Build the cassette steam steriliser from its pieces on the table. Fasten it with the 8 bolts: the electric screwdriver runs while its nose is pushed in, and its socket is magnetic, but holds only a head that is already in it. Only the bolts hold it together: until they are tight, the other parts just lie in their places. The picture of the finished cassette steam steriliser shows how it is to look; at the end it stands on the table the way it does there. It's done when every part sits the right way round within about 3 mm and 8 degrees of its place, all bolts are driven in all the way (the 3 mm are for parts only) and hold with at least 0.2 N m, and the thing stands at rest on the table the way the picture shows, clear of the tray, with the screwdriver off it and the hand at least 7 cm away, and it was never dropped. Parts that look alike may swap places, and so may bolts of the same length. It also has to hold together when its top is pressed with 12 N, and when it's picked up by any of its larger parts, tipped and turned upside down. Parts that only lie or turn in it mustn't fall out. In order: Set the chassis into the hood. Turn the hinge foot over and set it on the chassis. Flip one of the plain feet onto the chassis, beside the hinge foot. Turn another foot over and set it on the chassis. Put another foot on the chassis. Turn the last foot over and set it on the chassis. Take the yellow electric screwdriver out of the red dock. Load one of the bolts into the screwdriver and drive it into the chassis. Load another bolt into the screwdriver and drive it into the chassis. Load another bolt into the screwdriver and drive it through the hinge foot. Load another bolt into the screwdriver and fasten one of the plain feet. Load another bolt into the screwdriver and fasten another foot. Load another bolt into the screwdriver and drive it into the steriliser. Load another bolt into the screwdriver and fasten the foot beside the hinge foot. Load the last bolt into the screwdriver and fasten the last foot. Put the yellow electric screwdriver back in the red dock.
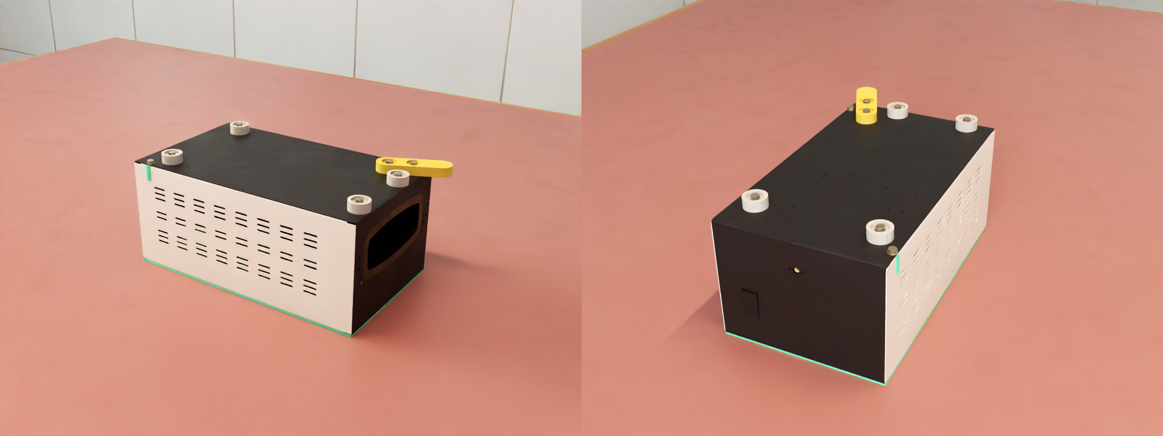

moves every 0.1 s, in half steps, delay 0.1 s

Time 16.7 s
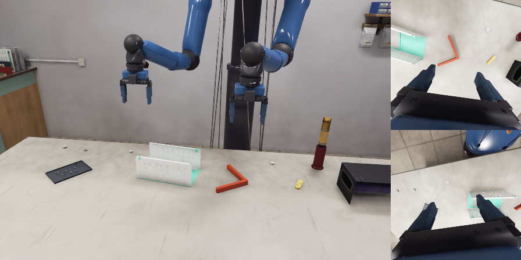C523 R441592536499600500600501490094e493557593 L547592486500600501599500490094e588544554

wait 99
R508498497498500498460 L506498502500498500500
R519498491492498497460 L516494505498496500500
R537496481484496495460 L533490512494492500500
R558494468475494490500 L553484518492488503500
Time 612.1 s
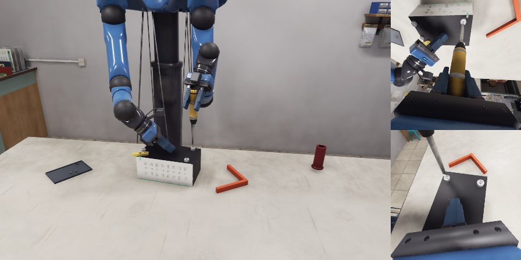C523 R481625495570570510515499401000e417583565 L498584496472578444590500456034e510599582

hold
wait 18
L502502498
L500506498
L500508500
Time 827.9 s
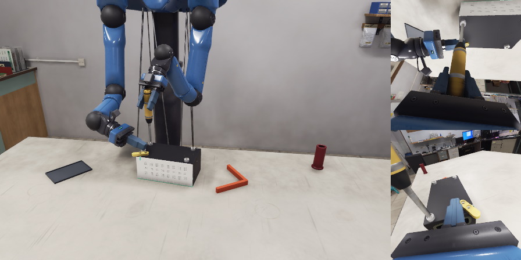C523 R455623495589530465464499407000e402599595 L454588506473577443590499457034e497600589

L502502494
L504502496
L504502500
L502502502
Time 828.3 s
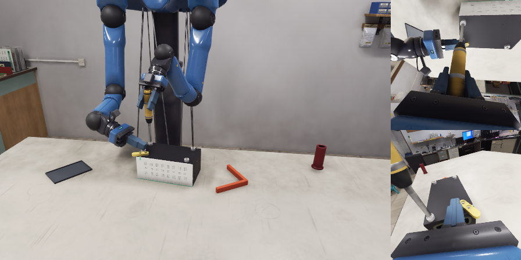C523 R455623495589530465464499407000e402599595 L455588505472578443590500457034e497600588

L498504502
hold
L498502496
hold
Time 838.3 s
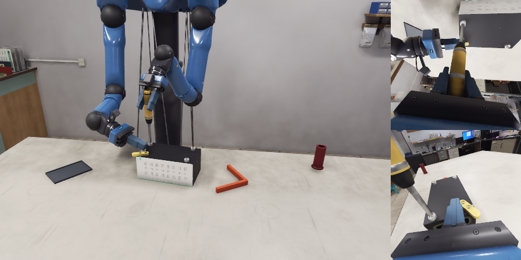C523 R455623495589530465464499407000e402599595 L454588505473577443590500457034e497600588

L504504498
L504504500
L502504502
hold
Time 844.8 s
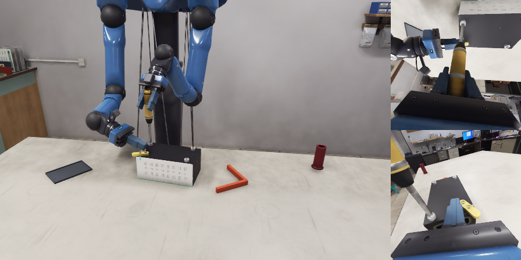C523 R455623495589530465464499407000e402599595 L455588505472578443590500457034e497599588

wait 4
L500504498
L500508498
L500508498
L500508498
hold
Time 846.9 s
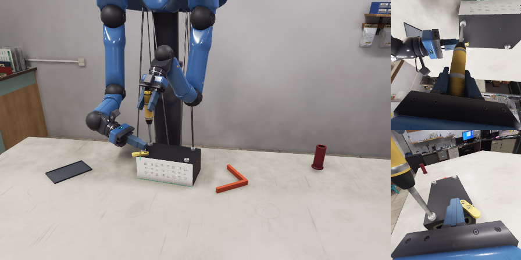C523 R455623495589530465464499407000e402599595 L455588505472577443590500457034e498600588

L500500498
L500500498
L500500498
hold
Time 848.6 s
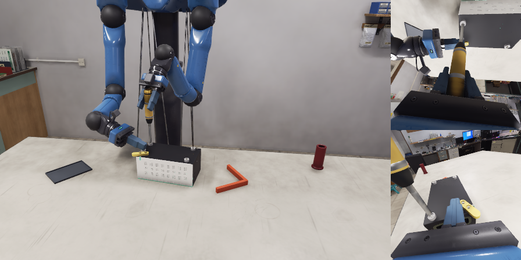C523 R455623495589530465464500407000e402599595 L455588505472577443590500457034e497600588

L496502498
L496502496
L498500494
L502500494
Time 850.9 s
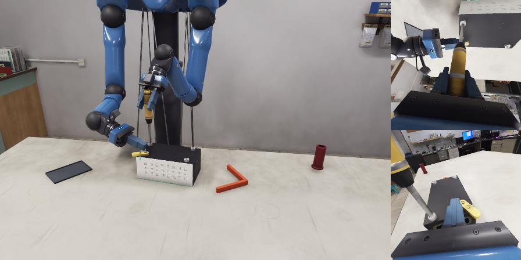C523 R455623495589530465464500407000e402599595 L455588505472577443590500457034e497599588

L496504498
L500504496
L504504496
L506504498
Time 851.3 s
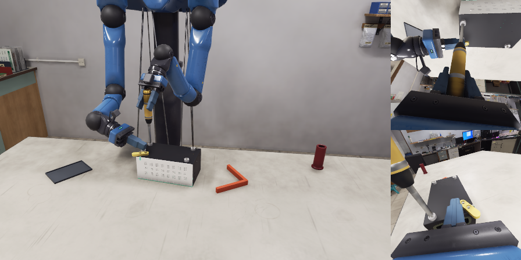C523 R455623495589530465464499407000e402599595 L454588505473577443590500457034e497599588

L504504502
L502504504
L498504504
L496504500
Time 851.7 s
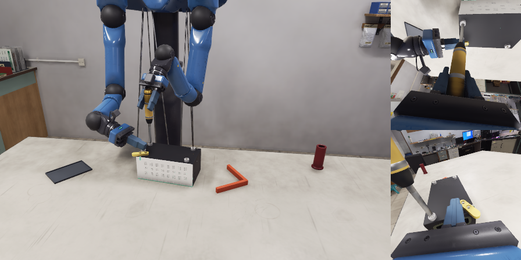C523 R455623495589530465464500407000e402599595 L455588505472577442590500457034e498600588

L496504498
L498504496
L500504494
L502504494
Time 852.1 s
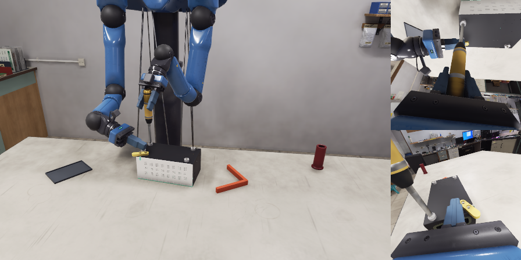C523 R455623495589530465464499407000e402599595 L454588505473577443590500457034e497600588

L504504496
L504504498
L502504500
L500504500
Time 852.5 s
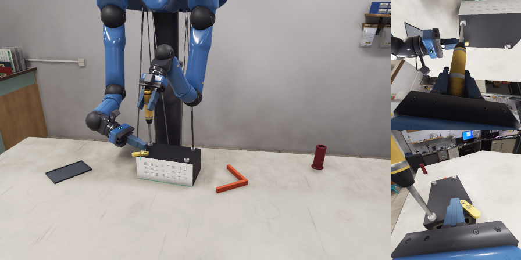C523 R455623495589530465464499407000e402599595 L455588505472577443590501456034e497599588

L498504498
hold
hold
hold
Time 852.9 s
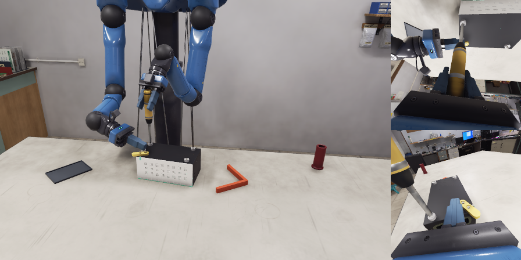C523 R455623495589530465464499407000e402599595 L455588505472577443590500457034e497600588

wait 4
L500506498
hold
L500508498
hold
L502508498
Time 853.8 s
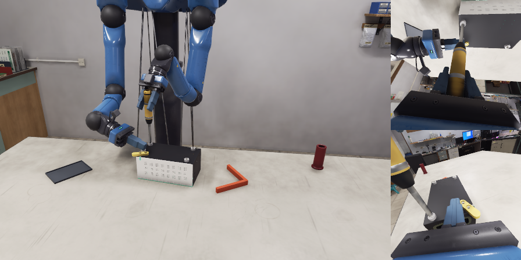C523 R455623495589530465464499407000e402599595 L455588505472577443590500457034e497600588

hold
hold
hold
hold
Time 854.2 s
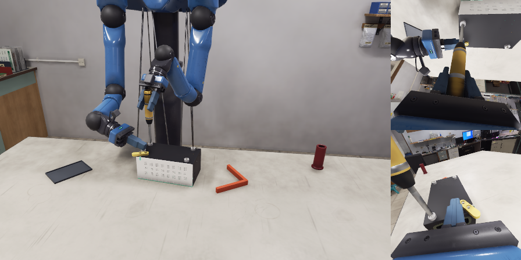C523 R455623495589530465464499407000e402599595 L455588505472577443590500457034e498600588

hold
hold
L500508498
hold
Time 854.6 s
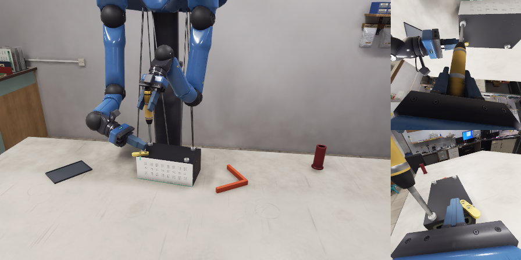C523 R455623495589530465464499407000e402599595 L455588505472577443590500457034e498600588

hold
hold
hold
L500504498
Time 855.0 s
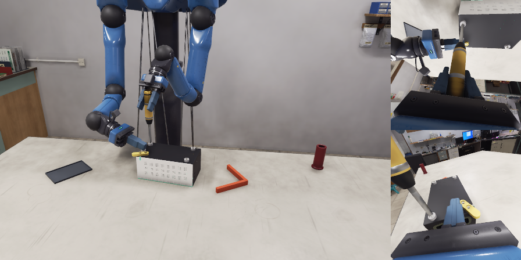C523 R455623495589530465464499407000e402599595 L455588505472577443590500457034e498600588

L500502498
L500502498
L500502498
L500502498
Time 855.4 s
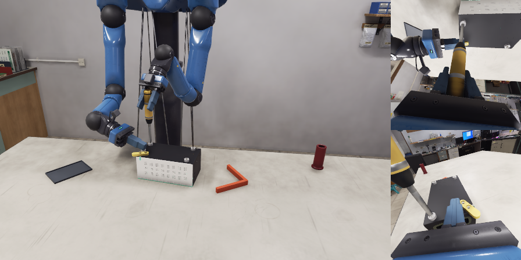C523 R455623495589530465464499407000e402599595 L455588505472577443590500457034e497600588

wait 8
L500502498
L498500500
L494500502
L494500498
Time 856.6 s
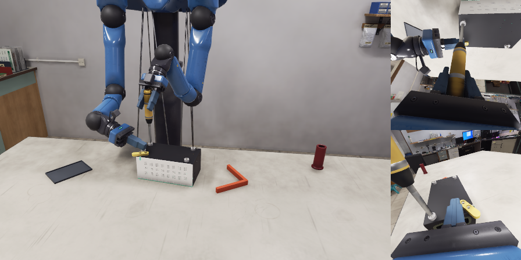C523 R455623495589530465464500407000e402599595 L455588505472577443590500457034e497599588

L498500494
L504500494
L508500495
L508498499
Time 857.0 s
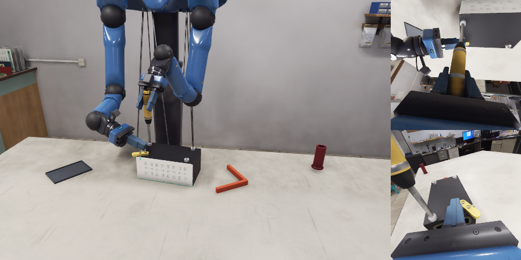C523 R455623495589530465464500407000e402599595 L454588504472577443590500457034e497599587

L506498504
L500502504
L496500504
L494502500
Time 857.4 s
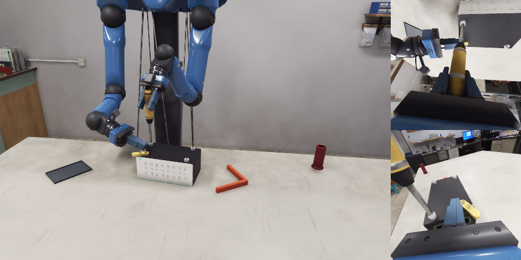C523 R455623495589530465464500407000e402599595 L455588505472577443590500457034e498600588

L494502496
L498502494
L502502494
L504502494
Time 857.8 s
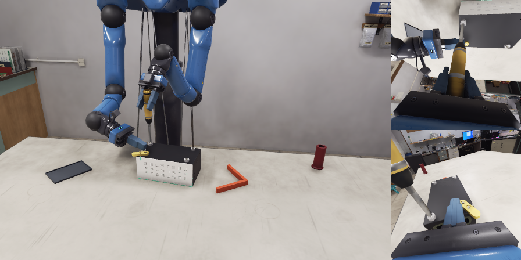C523 R455623495589530465464499407000e402599595 L454588505473578443590500457034e497599587

L504502496
L502502498
L500502500
L498502500
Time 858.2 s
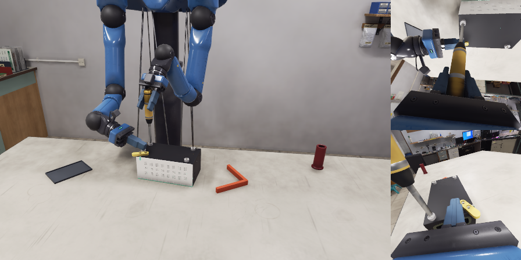C523 R455623495589530465464499407000e402599595 L455588504472578443590501456034e497599587

hold
hold
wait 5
L500506498
L500508498
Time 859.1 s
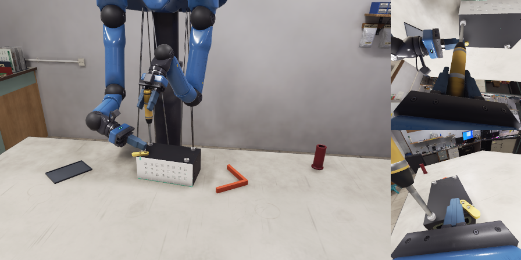C523 R455623495589530465464499407000e402599595 L455588505472577443590500457034e497599588

L500508498
L500508498
hold
hold
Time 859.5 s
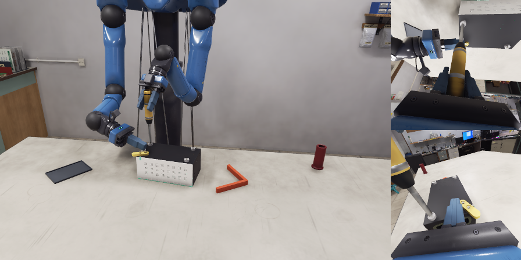C523 R455623495589530465464499407000e402599595 L455588505472577443590500457034e497600588

hold
hold
hold
hold
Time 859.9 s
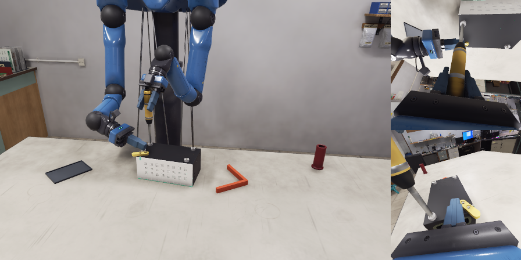C523 R455623495589530465464499407000e402599595 L455588505472577443590500457034e498600588

hold
hold
hold
hold
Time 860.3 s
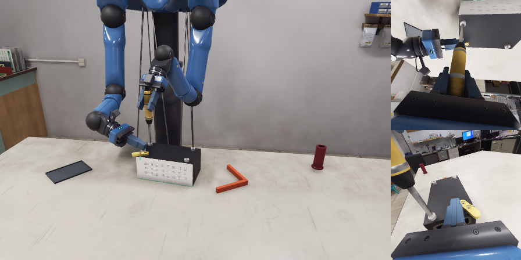C523 R455623495589530465464499407000e402599595 L455588505472577443590500457034e498600588

hold
hold
L500502498
L500500498
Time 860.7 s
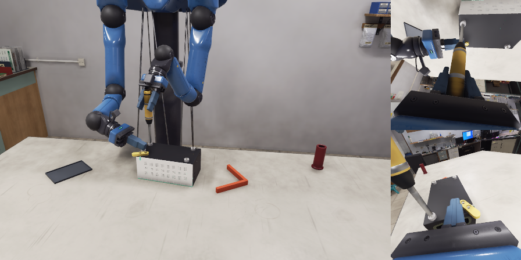C523 R455623495589530465464499407000e402599595 L455588505472577443590500457034e498600588

hold
hold
L500502500
hold
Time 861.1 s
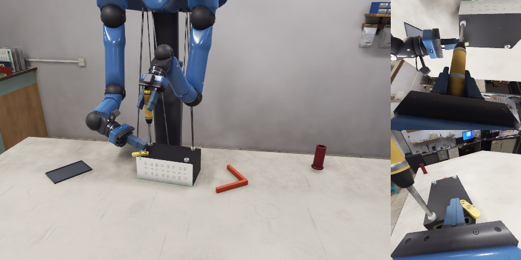C523 R455623495589530465464499407000e402599595 L455588505472577443590500457034e497600588

hold
L500504498
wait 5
L500502498
L500502496
hold
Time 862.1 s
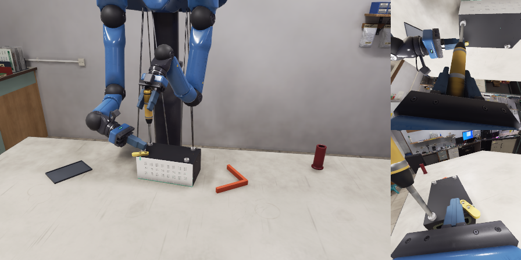C523 R455623495589530465464499407000e402599595 L455588505472577443590500457034e497600588

L504502498
L504502500
L502502504
L498502504
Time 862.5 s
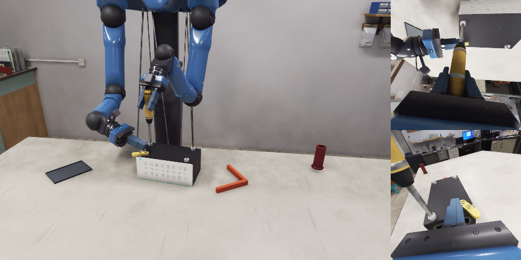C523 R455623495589530465464500407000e402599595 L455588505472577443590501456034e497600588

L496502500
L496502496
L498502494
L500502494
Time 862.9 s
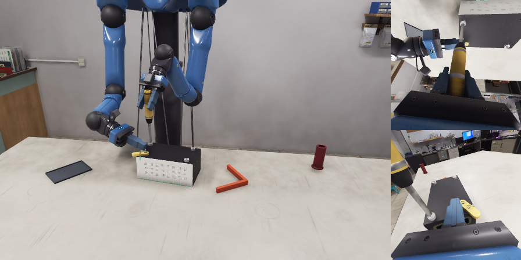C523 R455623495589530465464499407000e402599595 L455588505473577443590500457034e497600588

L502502496
L504502498
L504502500
L502504500
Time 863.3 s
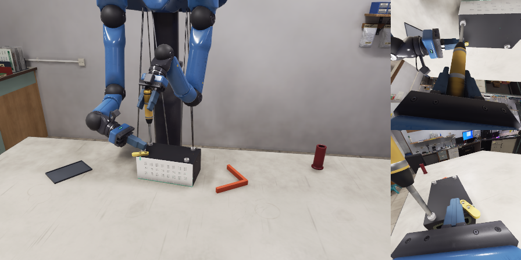C523 R455623495589530465464499407000e402599595 L455588505472578443590500456034e497599588

L498504502
L498502500
hold
L500504496
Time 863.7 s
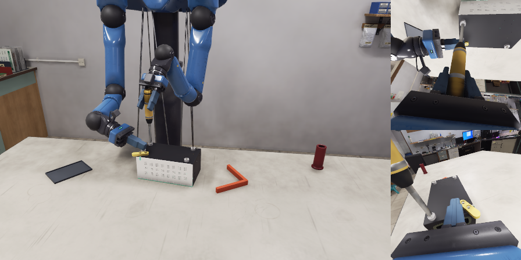C523 R455623495589530465464499407000e402599595 L455588505472577443590500457034e497600588

hold
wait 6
L500504498
L500508498
hold
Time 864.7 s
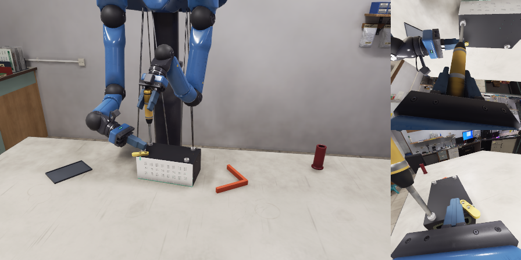C523 R455623495589530465464499407000e402599595 L455588505472577443590500457034e497600588

L500508498
hold
hold
hold
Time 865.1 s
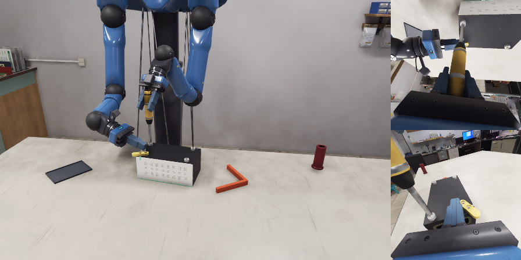C523 R455623495589530465464499407000e402599595 L455588505472577443590500457034e498600588

hold
hold
hold
hold
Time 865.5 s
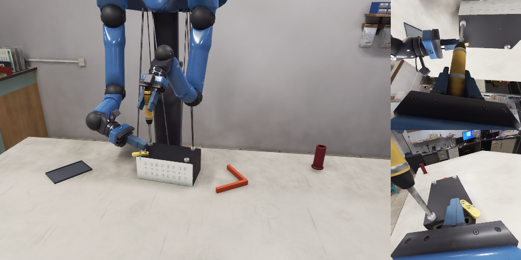C523 R455623495589530465464499407000e402599595 L455588505472577443590500457034e498600588

L498508498
hold
hold
hold
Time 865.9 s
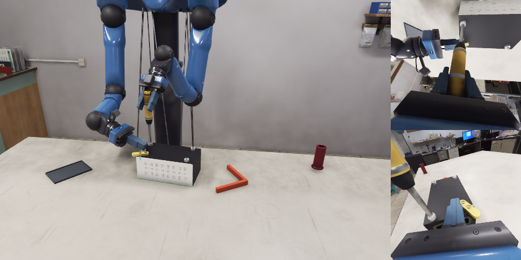C523 R455623495589530465464499407000e402599595 L455588505472577443590500457034e498600589

hold
hold
hold
L500504496
